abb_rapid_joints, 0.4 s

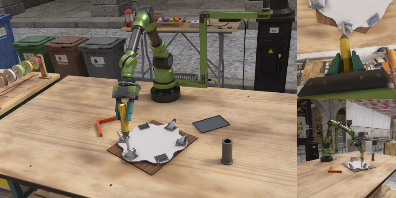R joints 6 23 13 95 -17 32 -5, 555 43 190, 57 6 -82, -12 99 -1, 34. Camera 1436 589 783, -80 -39 -45, -39 92 -10
MoveAbsJ [6.3,23.4,13.3,95.1,-17.1,31.9,-5.1], vmax, fine, tool0;
g_MoveTo 33.9;

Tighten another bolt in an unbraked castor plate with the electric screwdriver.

MoveAbsJ [6.8,23.8,13.8,95.4,-16.3,31.1,-5.4], vmax, fine, tool0;
g_MoveTo 0.3;
